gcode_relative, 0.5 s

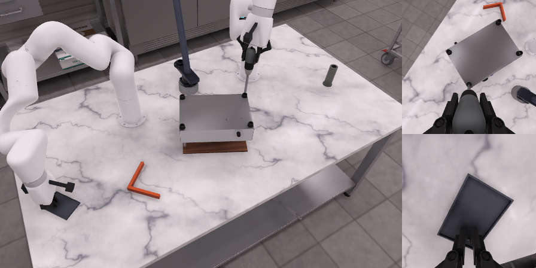R 341 -748 32, 0 0 -100, 90 -43 0, 12. L 330 102 363, 17 -29 -94, -85 -52 1, 36. Camera 1110 -552 1049, -58 33 -75, 49 87 0

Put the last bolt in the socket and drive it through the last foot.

T1 G91 G1 X-0.4 Y-0.7 Z-5.2
T2 G91 G1 X0.0 Y0.0 Z0.0 A0.0 B0.0 C0.0 S0.0
